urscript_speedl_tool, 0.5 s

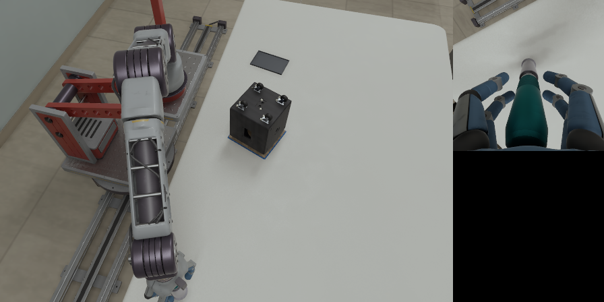R -132 868 168, 0 100 0, 59 0 81, 56, tips 18 -39 146, 18 32 146, -18 33 146, -18 -33 146. Base. Camera 1001, 0 84 54, 100 0 0

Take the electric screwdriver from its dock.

speedl(in_tool([0.001, 0.000, 0.015, 0.00, 0.00, 0.00]), a=5)
rq_move(143)
set_thumb([0.000, 0.006, 0.000])
set_index([0.000, 0.009, 0.002])
set_middle([0.000, 0.007, 0.002])
set_ring([0.000, -0.007, 0.002])
set_base([0.000, 0.000, 0.000])
